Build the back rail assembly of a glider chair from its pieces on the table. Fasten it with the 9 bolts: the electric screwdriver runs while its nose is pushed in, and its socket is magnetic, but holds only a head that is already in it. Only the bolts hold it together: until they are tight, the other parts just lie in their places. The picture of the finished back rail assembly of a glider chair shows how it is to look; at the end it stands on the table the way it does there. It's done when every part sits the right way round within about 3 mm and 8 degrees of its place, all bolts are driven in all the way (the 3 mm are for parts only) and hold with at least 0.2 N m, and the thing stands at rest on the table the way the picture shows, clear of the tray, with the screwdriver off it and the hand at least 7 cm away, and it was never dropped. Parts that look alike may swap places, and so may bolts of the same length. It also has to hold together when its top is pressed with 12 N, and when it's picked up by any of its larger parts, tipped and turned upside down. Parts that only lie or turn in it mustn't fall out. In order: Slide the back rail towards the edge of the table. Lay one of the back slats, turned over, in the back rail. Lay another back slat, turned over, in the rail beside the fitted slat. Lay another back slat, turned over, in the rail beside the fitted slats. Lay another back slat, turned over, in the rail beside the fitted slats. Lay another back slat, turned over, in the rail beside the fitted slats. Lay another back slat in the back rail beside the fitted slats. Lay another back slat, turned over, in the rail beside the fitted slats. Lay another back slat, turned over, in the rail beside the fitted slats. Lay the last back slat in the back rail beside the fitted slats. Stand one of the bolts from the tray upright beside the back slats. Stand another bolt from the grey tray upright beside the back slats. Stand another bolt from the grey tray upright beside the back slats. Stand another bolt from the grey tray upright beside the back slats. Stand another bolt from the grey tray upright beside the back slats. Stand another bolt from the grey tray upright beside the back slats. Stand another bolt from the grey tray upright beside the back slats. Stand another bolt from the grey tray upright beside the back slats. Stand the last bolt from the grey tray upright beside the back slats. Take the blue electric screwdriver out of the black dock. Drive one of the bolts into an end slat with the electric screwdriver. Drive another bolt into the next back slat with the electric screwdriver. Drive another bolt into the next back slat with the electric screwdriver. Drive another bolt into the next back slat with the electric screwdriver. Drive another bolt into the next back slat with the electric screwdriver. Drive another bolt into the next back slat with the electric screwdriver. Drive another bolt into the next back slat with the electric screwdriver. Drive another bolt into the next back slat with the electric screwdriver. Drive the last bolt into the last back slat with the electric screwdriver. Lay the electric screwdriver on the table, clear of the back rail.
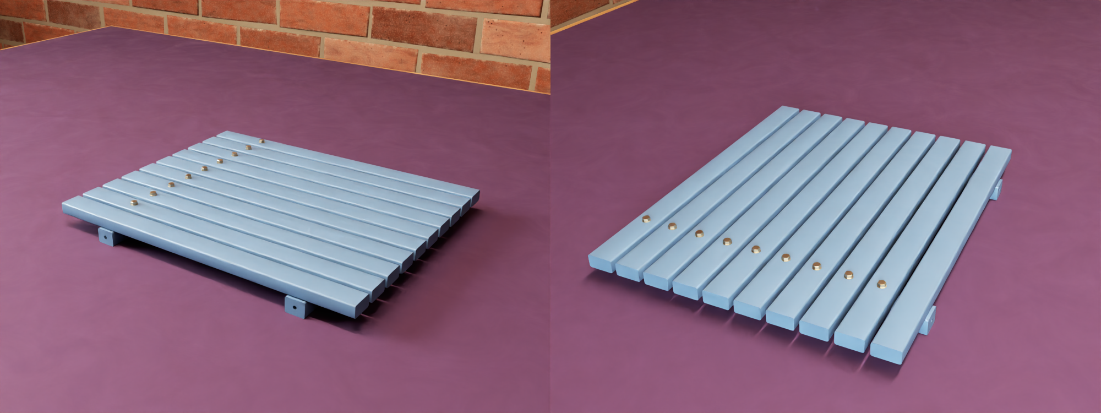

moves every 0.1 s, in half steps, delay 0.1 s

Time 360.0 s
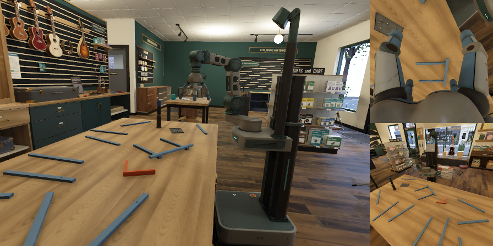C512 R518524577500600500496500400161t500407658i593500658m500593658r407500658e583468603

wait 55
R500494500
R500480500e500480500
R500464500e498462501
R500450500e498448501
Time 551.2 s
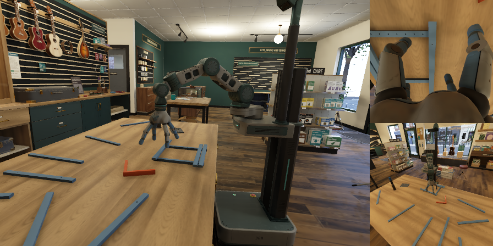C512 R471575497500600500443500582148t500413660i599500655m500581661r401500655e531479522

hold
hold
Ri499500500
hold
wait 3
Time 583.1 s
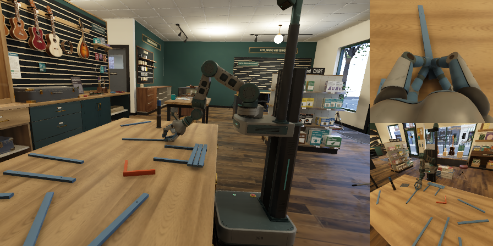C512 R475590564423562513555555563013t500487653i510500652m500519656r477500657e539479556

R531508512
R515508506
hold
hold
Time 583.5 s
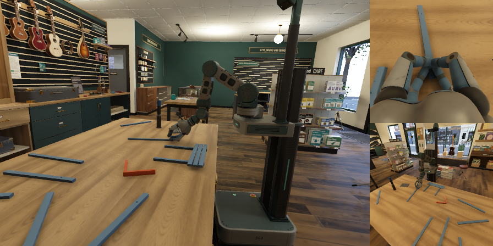C512 R480590566423562512555555563013t500487653i510500652m500519656r477500657e541479560

hold
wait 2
R506504503t500498501i503500501m500494496r510500495
R506500503t500487503i514500504m500505500r499500499
R504496503t500484503i524500505m500516501r488500500
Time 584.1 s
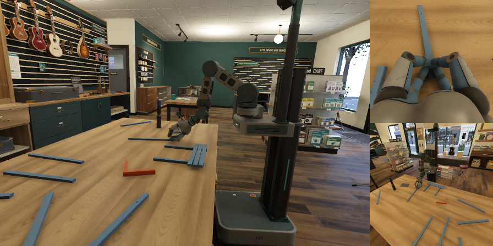C512 R481590566423563512555555563023t500479656i518500654m500521655r476500656e541478560

R500492502t500480503i523500504m500518502r485500501
R498490502m500517502r485500501
R498492500m500507501r493500501
R498496500r498500500
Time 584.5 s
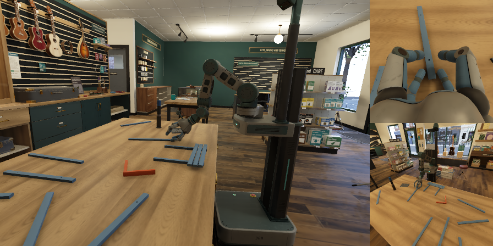C512 R481588566424563512555555563056t500464658i536500657m500538657r462500657e542477559

Rt500499500r501500500
Rm500499500
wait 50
R500498500
R500492500
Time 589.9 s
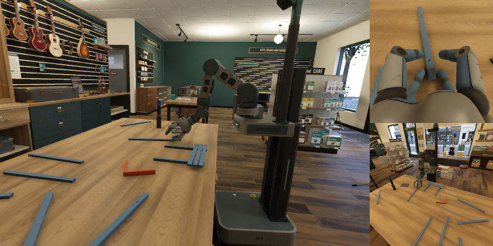C512 R481588566423563512555555563056t500463658i537500657m500537657r462500657e542476559

R500486500
R500476500502498498500
R500470500509494495500
R500466500518486490500
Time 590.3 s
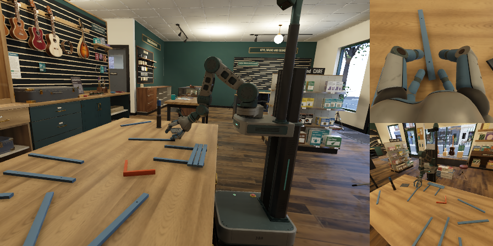C512 R481583566424564513555552565056t500463658i537500657m500537657r462500657e544472557

R498468500524476485500
R498474502533468482500
R496480501537462479500
R494482499540458477500
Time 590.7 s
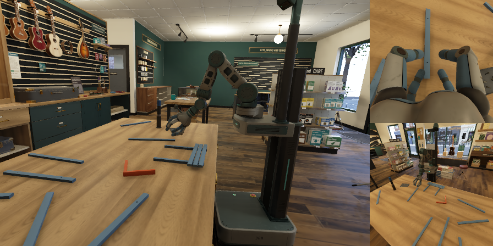C512 R480578566430570512543529586056t500463658i537500657m500537657r462500657e549464553

R494480499538456477500
R496478501536454477500
R496478501535454479500
R496480501533454478500
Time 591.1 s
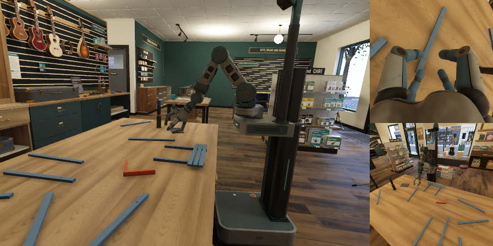C512 R480574566439578510513498599056t500463658i537500657m500537657r462500657e552459551

R494480501533452478500
R494482501531450478500
R496486499529450478500
R496488499527450480500
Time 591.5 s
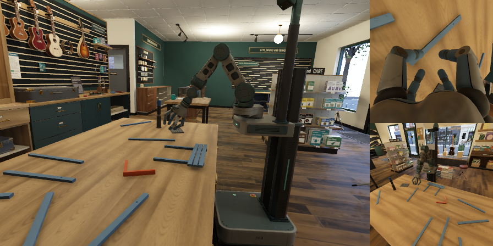C512 R479570566449585509475475593056t500463658i537500657m500537657r462500657e553456550

R496492499527448480500
R496496499525446479500
R496498499523446479500
R496498499521446481500e488506500
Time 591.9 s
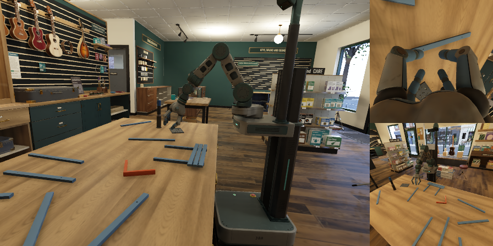C512 R479569566459591507437466570056t500463658i537500657m500537657r462500657e551456550

R496498499519444480500
R496500499519444480500
R494502501517444480500
R496500499515442482500
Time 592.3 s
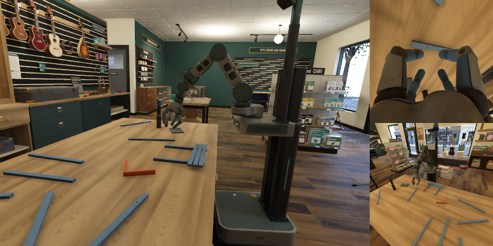C512 R478569566470595505410470533056t500463658i537500657m500537657r462500657e548457551

R498498500513442482500
R496500501511442481500
R494500501511442481500
R494500501508440483500
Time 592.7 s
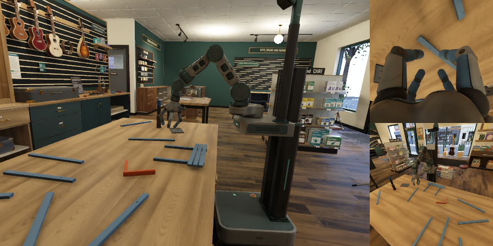C512 R477569566482598504402482489056t500463658i537500657m500537657r462500657e543458553

R496500499506440483500
R496500501504440482500
R496500501502442484500
R496500499500450486500
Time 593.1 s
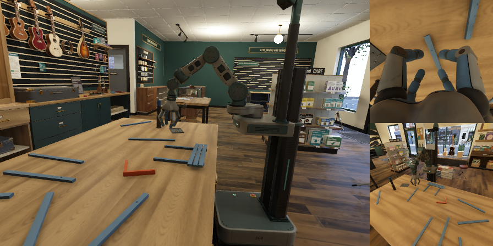C512 R477569566493600501416495447056t500463658i537500657m500537657r462500657e537461555

R496500499499458490500
R498500500499472492500
R498500500501484496500
R500500500500492498500
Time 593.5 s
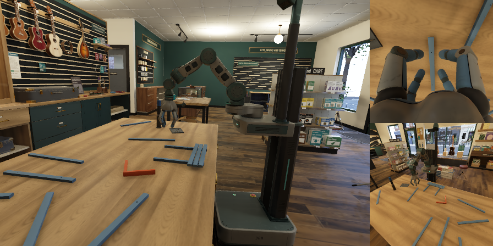C512 R476569566499600501430500429056t500463658i537500657m500537657r462500657e534462557

R500500500
hold
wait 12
R498502500
R494506501
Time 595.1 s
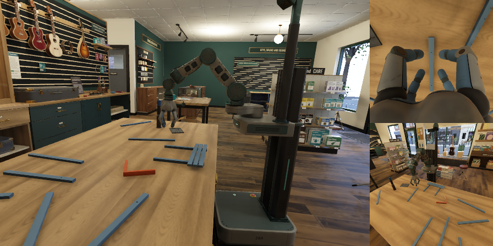C512 R476569566500600500431500428056t500463658i537500657m500537657r462500657e534462557

R488512502
R476522501
R466532499
R460538498
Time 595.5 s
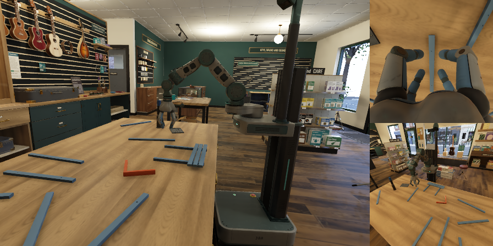C512 R472573566500600500431500428056t500463658i537500657m500537657r462500657e529467558

R456540500
R458542498
R460542498
R464540497
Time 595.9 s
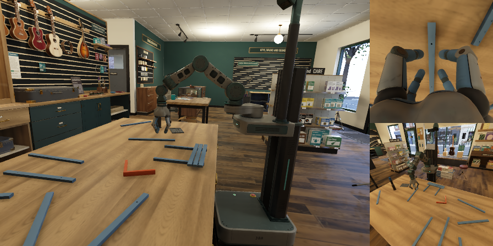C512 R463582565501600500431501428056t500463658i537500657m500537657r462500657e521476559

R470536500
R480530499
R490526501
R498522502
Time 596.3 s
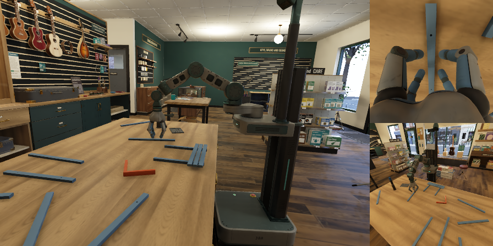C512 R458589565500600500431501428056t500463658i537500657m500537657r462500657e516483560

R500518500
R502512500
R502508500
hold
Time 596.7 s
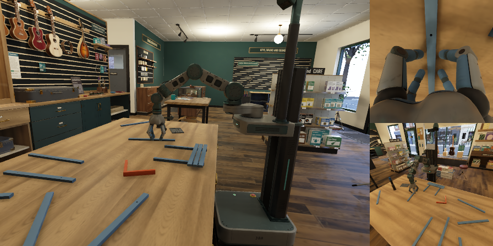C512 R458592565500600500431500428056t500463658i537500657m500537657r462500657e515485560

hold
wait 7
Rt500506500i496500500m500495500r505500500
hold
Rt500506500m500495500
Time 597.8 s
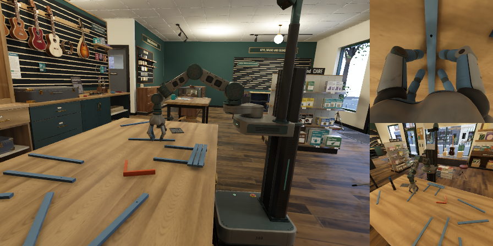C512 R458593565500600500431500428050t500466658i535500657m500535657r465500657e515485560

Rt500506500i496500500m500495500r505500500
Rt500506500i496500500m500495500
Rt500506500i496500500m500495500r505500500
Rt500506500i496500500m500495500r505500500
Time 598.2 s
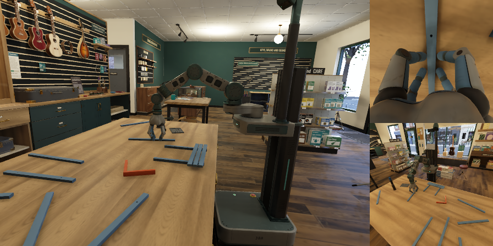C512 R458593565500600500431500428037t500473658i531500657m500529657r470500657e515485560

Rt500501499i496500500m500495500r505500500
Rt500500499i496500500m500499500r505500500
Ri496500500r505500500
Ri496500500r500500501
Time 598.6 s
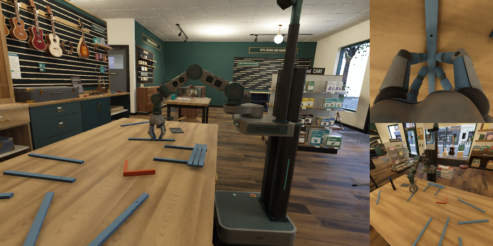C512 R458593565500600500431500428033t500475657i526500657m500527658r476500658e516485560

Rt500502499i497500499m500495498r504500498
Rt500505498i493500497m500490496r508500496
Rm500491497
hold
hold
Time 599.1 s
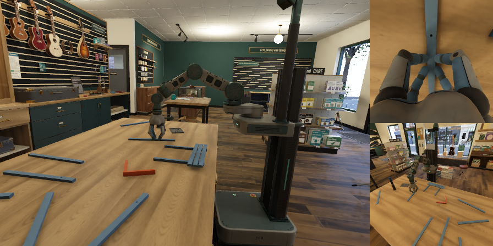C512 R458592565500600500431500428022t500480656i521500655m500521656r480500656e516485560

Rt500502499i496500498m500494498r505500498
Rt500503499i495500498m500493497r507500497
Rt500504499i494500498m500492497r508500497
Ri493500497m500491496r509500496
Rt500505498i492500496m500490495r510500495
Ri491500496m500489495r511500495
Rt500506497i489500495m500487494r513500494
Rt500507496i488500494m500486493r514500493
Rt500508496i487500494m500485493r515500493
Ri486500493m500484492r516500492
Rt500509495i485500492m500483491r517500491
hold
R502502500
R502498500e505504495
R502490500
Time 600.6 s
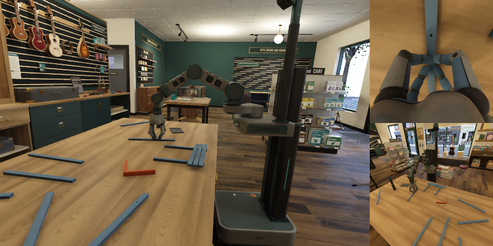C512 R458592565500600500431500428022t500480655i521500655m500521656r480500656e516485560

R500480498t500509496
R501470496500496500500
R504464488500492500500
R505460478500484500500
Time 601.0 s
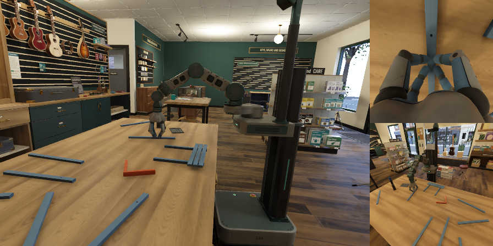C512 R458587564500600500433500426022t500480655i521500655m500521656r480500656e518481559

R508458471500476500500
R513460463500470500500
R516466458500468500500
R515474454500466500500
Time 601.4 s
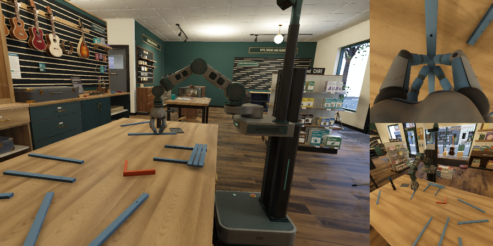C512 R461578556499600500449500414022t500480655i521500655m500521656r480500656e522475554

R515486454500464500500
R514494456500464500500
R515498454500464500500
R515498454500466500500
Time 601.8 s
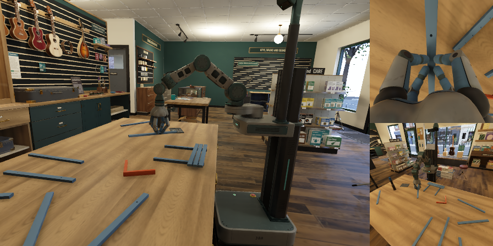C512 R464576545499600500477500403022t500480655i521500655m500521656r480500656e525472549

R515498454500466500500
R515500454498464500500
R513500453498464500500
R513500453500466500500
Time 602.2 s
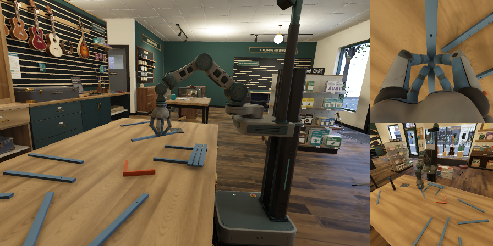C512 R467576536499600499500499400022t500480655i521500655m500521656r480500656e526471544

R515500454500466500500
R517500454500464500500
R516500456500464500500
R514504458500466500500
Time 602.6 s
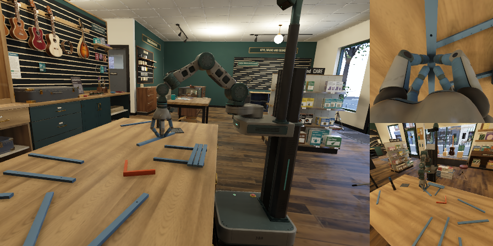C512 R470577526499600500527500404022t500480655i521500655m500521656r480500656e528470539

R514512456500466500500
R514518458498466500500
R513522462498470500500
R510522471500476502500
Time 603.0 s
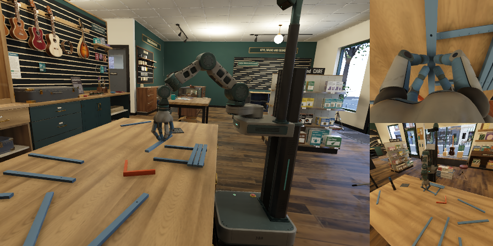C512 R473580518500600499549499413022t500480655i521500655m500521656r480500656e528472534

R507518479500484502500
R504510488500490500500
hold
hold
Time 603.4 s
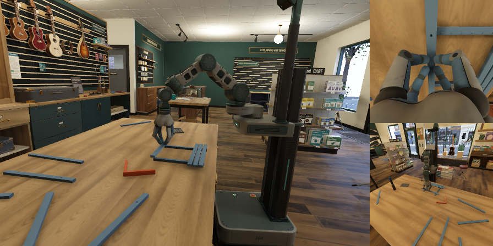C512 R474583514500600499557500418022t500480655i521500655m500521656r480500656e528473532

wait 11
R500500502
R501502504
R501506506
R503508510
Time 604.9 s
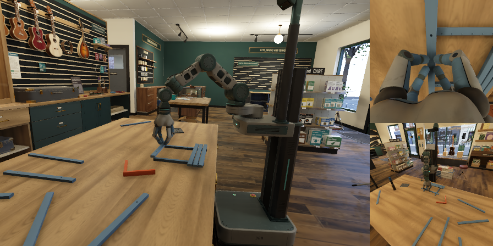C512 R474583515500600499556500417022t500480655i521500655m500521656r480500656e528473533

R502510514
R502510516
R504510515
R504510515
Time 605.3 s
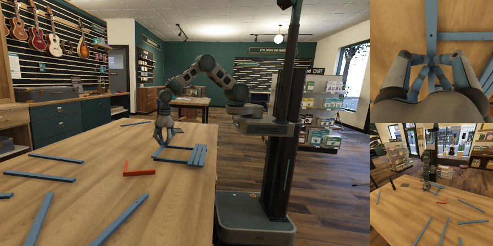C512 R474585518500600499556500417022t500480655i521500655m500521656r480500656e527473534

R502510514
R502510514
R502508512
R503504508
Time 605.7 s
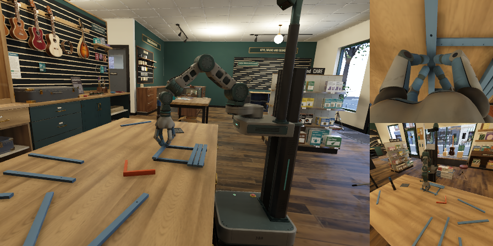C512 R475588521500600499557500418022t500480655i521500655m500521656r480500656e526474536

R501502504
hold
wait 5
Rt500506497i488500494m500486493r514500493
Rt500496500i500500499m500499498r501500498
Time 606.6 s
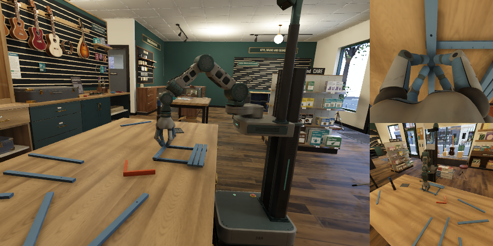C512 R475588522500600499556500417022t500480655i521500655m500521656r480500656e526474536

Rt500486502i513500502m500513501r487500501
Rt500483503i517500503m500517502r483500502
Rt500487502i516500502m500516502r483500502
Ri508500501m500508501r491500501
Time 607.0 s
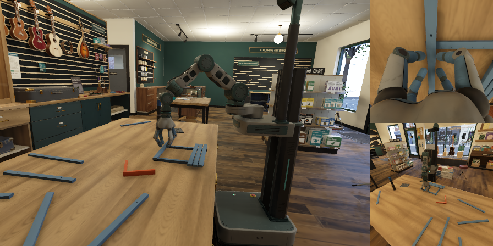C512 R475588522500600499556500417052t500464657i535500657m500535657r465500657e526474536

Rr497500500
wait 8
R500496500
R500492500
R499486494500496500500
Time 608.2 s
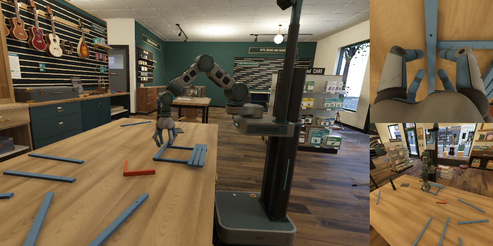C512 R475588522500600499556500417056t500462657i537500658m500537657r463500657e526473536

R498480486500490500500
R494478469500480500500e511500481
R491480452500470500500
R489484436500458500500
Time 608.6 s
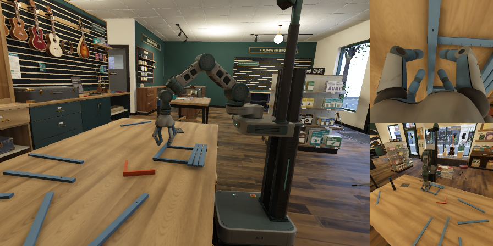C512 R474584517500600499565500424056t500462657i537500658m500537657r463500657e528473533

R486488425500450500500
R487492421500446500500
R487492419500444500500
R488492428500450502500
